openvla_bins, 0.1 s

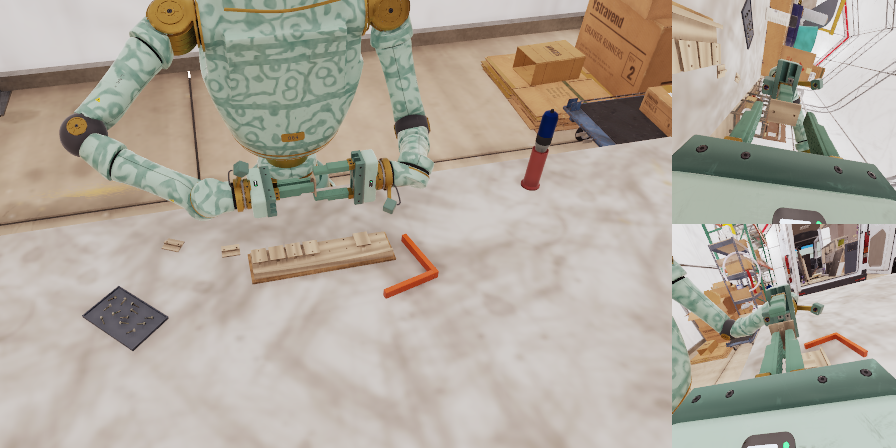R -60 -81 1214, 97 -15 17, 23 67 -70, 6. L -36 -85 1218, -97 15 -17, 1 -72 -69, 58. Base. Camera 1711, 0 -73 -69

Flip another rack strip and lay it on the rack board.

128 128 128 128 128 128 0 128 129 128 128 128 128 42 128 128 128
